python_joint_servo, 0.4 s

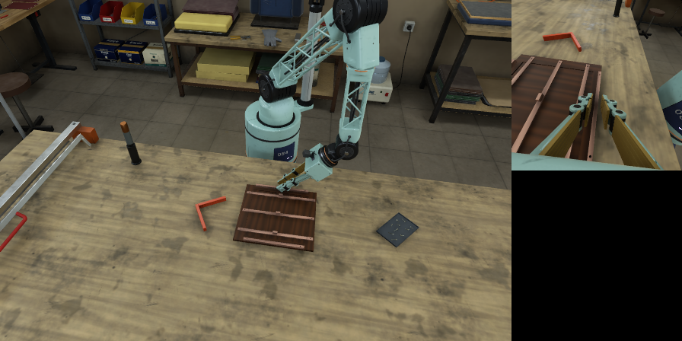R joints -1 38 138 -50 44 -4, 411 -175 41, -39 -54 -74, -81 59 -1, 22. Torso joints 10. Base. Camera 1259 -735 1120, -64 32 -70, 45 89 0
arm.servo_j([-0.015, 0.671, 2.407, -0.878, 0.774, -0.064])
arm.gripper.move(0.022)
torso.move(0.010)
base.move(0.000, 0.000, 0.000)

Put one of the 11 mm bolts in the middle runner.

arm.servo_j([-0.016, 0.643, 2.406, -0.854, 0.788, -0.091])
